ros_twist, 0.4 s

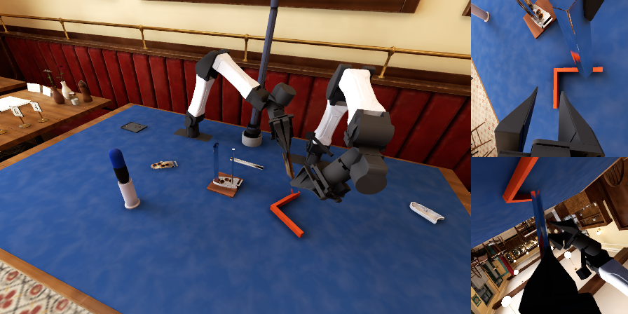R 290 202 168, 85 45 -26, -36 88 33, 0. L 394 252 140, 11 -51 -85, -60 65 -47, 42. Camera 900 226 560, -77 -26 -58, -35 94 4

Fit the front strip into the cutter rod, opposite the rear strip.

right_twist: {linear: {x: 0.016, y: -0.215, z: 0.041}, angular: {x: -0.17, y: 0.69, z: -0.46}}
right_gripper: {position: 0.000}
left_twist: {linear: {x: 0.077, y: -0.216, z: -0.048}, angular: {x: -0.71, y: -0.26, z: -0.77}}
left_gripper: {position: 0.035}
